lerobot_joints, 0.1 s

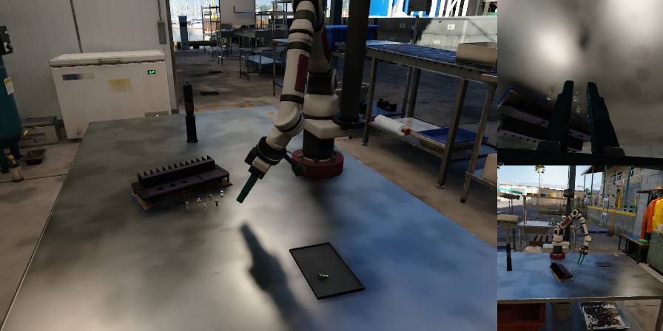R joints -51 39 117 -64 45 121, 312 195 51, 37 -33 -87, 60 80 -5, 17. Camera 518 965 480, -25 -88 -40, -96 29 -2
{"j1.pos": -51.1, "j2.pos": 39.0, "j3.pos": 116.7, "j4.pos": -64.0, "j5.pos": 44.9, "j6.pos": 121.3, "grip.pos": 21}

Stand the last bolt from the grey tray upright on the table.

{"j1.pos": -51.0, "j2.pos": 38.8, "j3.pos": 111.2, "j4.pos": -47.1, "j5.pos": 42.5, "j6.pos": 102.3, "grip.pos": 21}
